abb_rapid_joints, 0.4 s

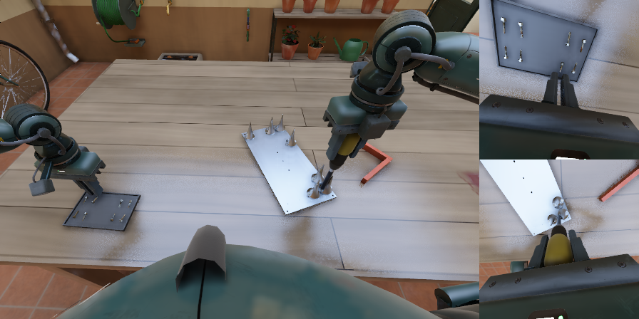R joints 86 64 -76 123 -86 100 59, 374 -256 161, 1 0 -100, 0 -100 0, 35. L joints 86 62 -101 103 -95 76 -150, 443 315 27, 0 1 -100, 21 98 1, 7. Torso joints 308. Base. Camera 107 -10 473, 66 -8 -75, -13 -99 0
T_ROB_R: MoveAbsJ [85.7,63.9,-75.6,123.0,-86.3,99.8,59.1], vmax, fine, tool0;
T_ROB_R: g_MoveTo 34.6;
T_ROB_L: MoveAbsJ [85.8,61.9,-100.8,102.7,-95.3,76.4,-150.5], vmax, fine, tool0;
T_ROB_L: g_MoveTo 7.4;
Set_torso [307.8];
Set_base [0.0,0.0,0.0];

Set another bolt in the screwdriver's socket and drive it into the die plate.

T_ROB_R: MoveAbsJ [85.3,64.0,-75.9,123.1,-86.8,99.3,59.1], vmax, fine, tool0;
T_ROB_R: g_MoveTo 0.8;
T_ROB_L: g_MoveTo 8.7;
Set_base [0.0,-0.1,0.0];
